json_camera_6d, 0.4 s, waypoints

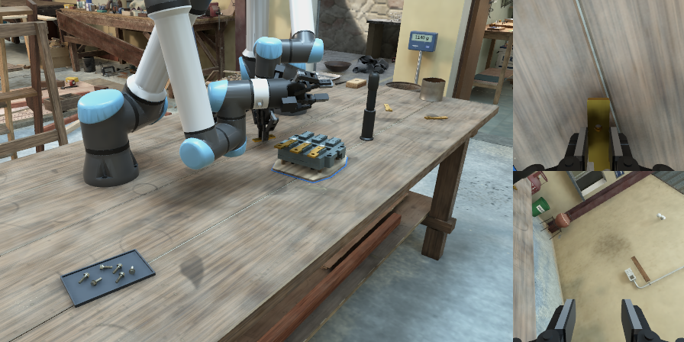R 172 -211 1114, 98 -8 18, 10 -58 -81, 40. L 22 -124 1384, -6 88 47, -52 -42 74, 17. Camera 520, 1 -91 -42
{"right": {"position": [0.172, -0.211, 1.114], "rotation": [-0.168, -0.809, 0.563, 0.096, -0.582, -0.807], "gripper": 0.040}, "left": {"position": [0.022, -0.124, 1.384], "rotation": [-0.850, 0.203, -0.485, -0.523, -0.425, 0.739], "gripper": 0.017}}

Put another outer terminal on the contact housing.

{"right": {"position": [0.172, -0.211, 1.115], "rotation": [-0.168, -0.809, 0.563, 0.096, -0.582, -0.807], "gripper": 0.040}, "left": {"position": [0.051, -0.158, 1.338], "rotation": [-0.705, 0.265, -0.658, -0.610, -0.700, 0.371], "gripper": 0.008}}
